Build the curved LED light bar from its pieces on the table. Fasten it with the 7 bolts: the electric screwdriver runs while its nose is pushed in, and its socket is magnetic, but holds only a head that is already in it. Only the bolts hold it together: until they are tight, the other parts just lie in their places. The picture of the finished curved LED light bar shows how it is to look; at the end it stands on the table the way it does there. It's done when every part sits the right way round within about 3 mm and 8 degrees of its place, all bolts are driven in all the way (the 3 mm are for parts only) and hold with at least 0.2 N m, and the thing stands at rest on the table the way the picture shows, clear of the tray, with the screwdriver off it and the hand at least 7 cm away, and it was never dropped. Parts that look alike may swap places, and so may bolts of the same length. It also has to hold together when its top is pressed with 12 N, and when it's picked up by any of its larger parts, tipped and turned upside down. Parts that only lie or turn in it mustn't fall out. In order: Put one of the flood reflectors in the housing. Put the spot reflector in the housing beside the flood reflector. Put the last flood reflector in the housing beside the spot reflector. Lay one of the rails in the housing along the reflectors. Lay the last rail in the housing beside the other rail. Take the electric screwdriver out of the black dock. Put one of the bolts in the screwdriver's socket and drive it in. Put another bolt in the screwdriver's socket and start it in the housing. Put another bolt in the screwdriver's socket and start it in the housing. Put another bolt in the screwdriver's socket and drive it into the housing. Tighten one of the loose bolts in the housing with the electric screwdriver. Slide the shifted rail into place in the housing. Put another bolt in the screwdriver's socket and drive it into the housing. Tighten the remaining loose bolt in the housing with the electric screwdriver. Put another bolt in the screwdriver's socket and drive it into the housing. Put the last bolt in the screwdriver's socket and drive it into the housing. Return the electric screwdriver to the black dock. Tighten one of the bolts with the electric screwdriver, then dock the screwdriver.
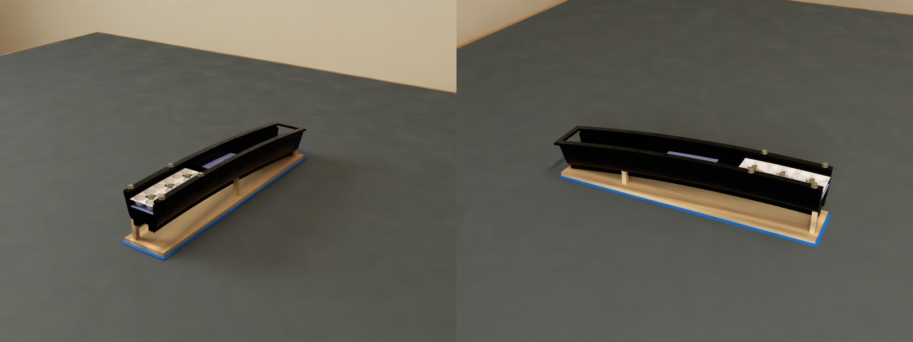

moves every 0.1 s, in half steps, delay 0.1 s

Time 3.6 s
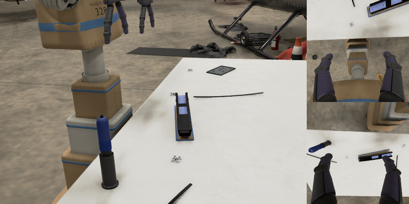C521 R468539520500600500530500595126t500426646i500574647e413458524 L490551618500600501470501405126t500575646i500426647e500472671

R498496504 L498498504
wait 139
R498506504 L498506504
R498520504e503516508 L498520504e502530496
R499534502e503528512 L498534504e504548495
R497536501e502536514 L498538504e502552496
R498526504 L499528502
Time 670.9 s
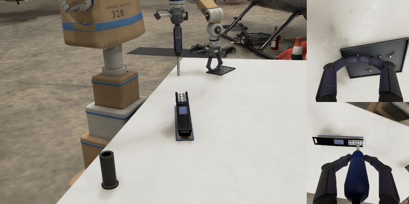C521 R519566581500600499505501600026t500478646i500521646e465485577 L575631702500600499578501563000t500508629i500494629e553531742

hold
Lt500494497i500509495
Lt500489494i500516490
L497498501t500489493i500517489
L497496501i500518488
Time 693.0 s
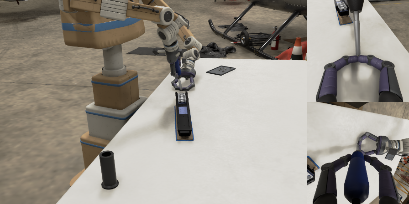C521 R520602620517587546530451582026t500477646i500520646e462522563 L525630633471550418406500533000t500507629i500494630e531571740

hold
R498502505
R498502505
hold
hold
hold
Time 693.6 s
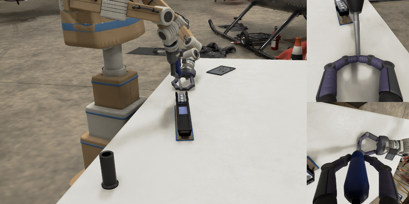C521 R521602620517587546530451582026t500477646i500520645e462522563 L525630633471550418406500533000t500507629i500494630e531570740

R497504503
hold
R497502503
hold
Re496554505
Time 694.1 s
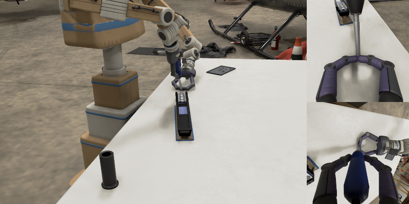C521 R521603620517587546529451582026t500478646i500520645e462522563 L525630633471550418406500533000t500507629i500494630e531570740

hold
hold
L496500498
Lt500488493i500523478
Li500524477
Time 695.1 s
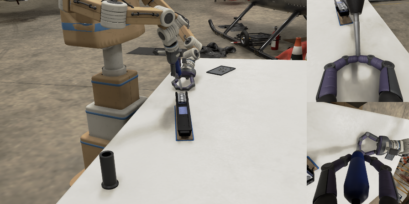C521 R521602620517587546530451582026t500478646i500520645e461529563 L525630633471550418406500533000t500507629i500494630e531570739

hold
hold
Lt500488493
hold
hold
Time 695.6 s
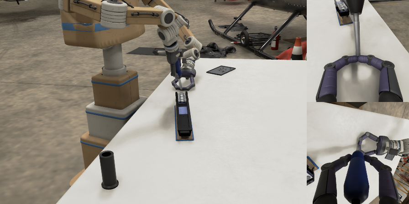C521 R521602620517587546530451582026t500478646i500520645e461529563 L525630633471550418406500533000t500507629i500494630e531570739

hold
hold
hold
Lt500487493
hold
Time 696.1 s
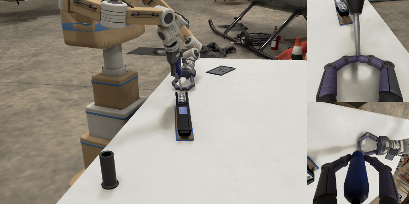C521 R521602620517587546530451582026t500478646i500520645e461529563 L525630633471550418406500533000t500507629i500494630e531570739

hold
Lt500488493
hold
hold
hold
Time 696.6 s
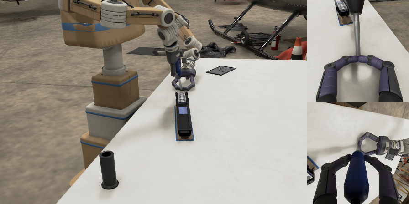C521 R521602620517587546530451582026t500478646i500520645e461529563 L525630633471550418406500533000t500507629i500494630e531570739

hold
hold
hold
hold
hold
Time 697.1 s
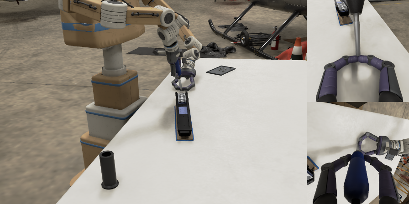C521 R521602620517587546530451582026t500478646i500520645e461529563 L525630633471550418406500533000t500507629i500494630e531570739

Li500523477
Li500523478
hold
Li500523477
hold
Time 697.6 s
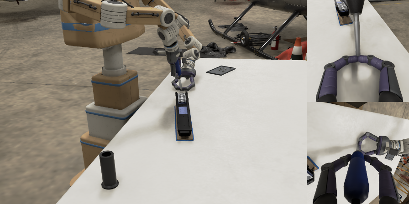C521 R521602620517587546530451582026t500478646i500520645e461529563 L525630633471550418406500533000t500507629i500494630e531570739

Lt500492496i500518485
Lt500498499i500506496
R497500503 Lt500501500i500499500
Lt500504500i500497500
R497498503 Lt500501500i500499500
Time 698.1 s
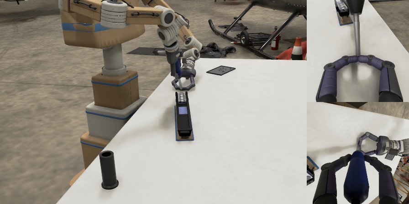C521 R521602620517587546530451582026t500478646i500520645e461529563 L525630633471550418406500533000t500508629i500494630e531570739

Lt500503500i500497500
Lt500505500i500492500
Lt500505501i500491501
Li500495501
hold
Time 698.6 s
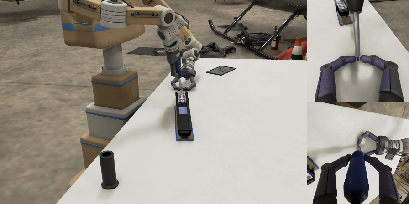C521 R520602620517587547530451582026t500478646i500520645e461528563 L525630633471550418406500533011t500514629i500486630e531570739

Lt500501500
hold
R497500501
R496496500
R495490498
R494482495
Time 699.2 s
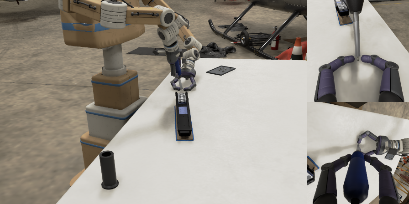C521 R520602620517587547530450582026t500478646i500520646e461528563 L525630633471550418406500533014t500515630i500485631e531570739

R493478490t500516494
R494484493
hold
hold
hold
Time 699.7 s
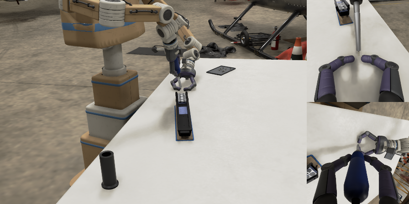C521 R520599618516587546530451582026t500478646i500520646e460527562 L525630633471550418406500533014t500516630i500485631e531570739

hold
hold
hold
Lt500500501
hold
hold
hold
hold
hold
hold
hold
hold
Lt500501500
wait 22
Lt500500501
R497494501
R497486497
R496476489 Lt500501500
R490456478 L501490507504498500500
R488436468 L505480518507498499500i500499500
R489432456496498500500 L517466536514498498500
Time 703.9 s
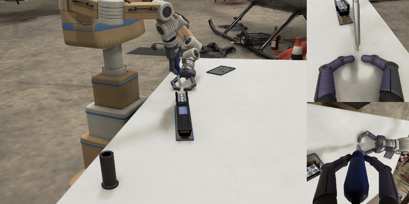C521 R519595616516587546530451582026t500477646i500520646e458524560 L525630633472551419406500533015t500516630i500485631e531570740

R494442451490494502500 L528462554521498497500
R501454444481490502500 L546468569526498496500
R505468441472486503500e521438521 L557482578528496497500
R506478439470484504500e527432532 L560492580528496495500
R508480440469484506500 L561494578528496495500
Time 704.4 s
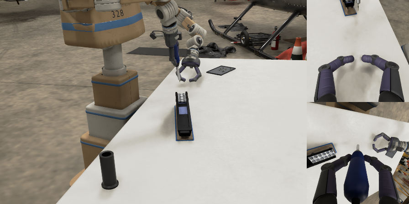C521 R518583600512593534523464590026t500478646i500520646e459508561 L536623650476568430404496529016t500516630i500484631e539559751

R508480438469484506500e530440545 L563492579528496495500
R507482435466484507500 L561490583530496496500
R507482435468482507500e532450554 L562490581531496494500
R508482438470482508500 L564492577529494494500
R508494449475486506500 L562492576529494494500
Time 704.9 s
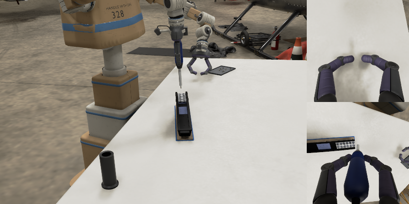C521 R520579585504599512512488599026t500478646i500520646e464497570 L551622669482583447403494524016t500516630i500484631e544551755

R504512462482490505500 L562492581529494494500
R499520482490496502500 L558492575529494494500
R496518494 L558492575529494494500
R496508500 L560492576530494492500e516466483
L562492576528494491500
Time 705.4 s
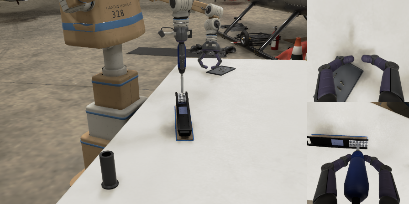C521 R522582576499600499505501600026t500478646i500520646e469497576 L567622689489594467402494518016t500516630i500484631e547542755

L564492577528494491500e518462475
L564492577528494491500
L562492576528494491500e516462465
R496498500 L556492569528494491500
L541500549519494491500
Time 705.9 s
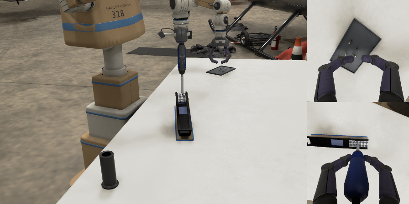C521 R522583576499600499505501600026t500478646i500520646e469497576 L584621710496599490401498511016t500516630i500484631e551533751

L519514526511498494500
L502516510
hold
L496498498
hold
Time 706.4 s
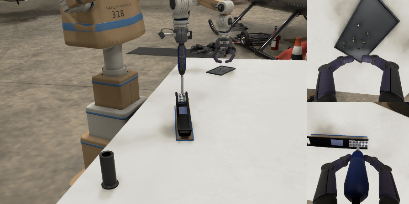C521 R522583576499600499505501600026t500478646i500520646e469497576 L590623717500600500400500509016t500516630i500484631e552533748

hold
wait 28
R495496502
R494496504
R494494504
hold
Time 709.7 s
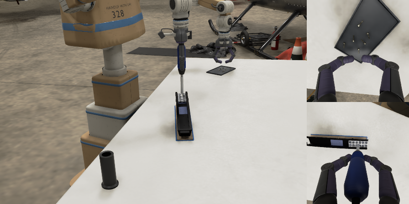C521 R522583577500600499505501600026t500478646i500520646e469497575 L590623717501600500400501509016t500516630i500484631e552533747

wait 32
R496498500
hold
hold
hold
R494498499
R494500499
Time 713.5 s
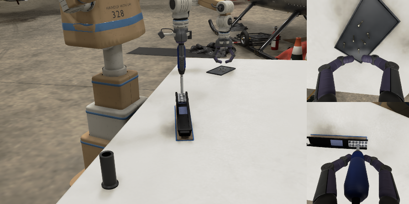C521 R522583577499600499505501600026t500478646i500520646e469497575 L590623717501600500400501509016t500516630i500484631e552533747

hold
R496498500
R496498500
R495500502
R495500502
R496500500
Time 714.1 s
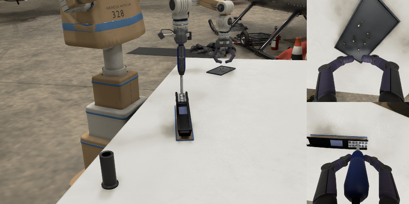C521 R522584577499600499505501600026t500478646i500520646e469497575 L590623717501600500400501509016t500516630i500484631e552533747

R496500500
R496500500
R496496500
hold
hold
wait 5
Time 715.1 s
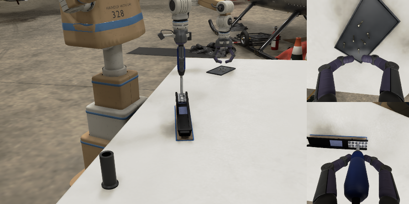C521 R522584577499600499505501600026t500478646i500520646e469498575 L590623717501600500400501509016t500516630i500484631e552533747

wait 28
R495494502
R495492502
R496492500
R495494498
hold
hold
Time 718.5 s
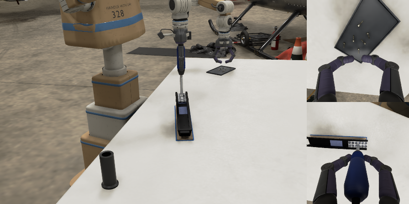C521 R521583577499600499505501600026t500478646i500520646e469497575 L590623717501600500400501509016t500516630i500484631e552533747

R496498500
R497500501
R496500498
R496500498
hold
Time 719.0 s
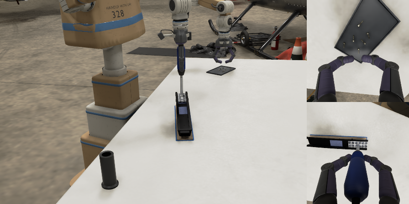C521 R522584577499600499505501600026t500478646i500520646e469498575 L590623717501600500400501509016t500516630i500484631e552533747

R496500500
hold
R496500500
hold
R496498500
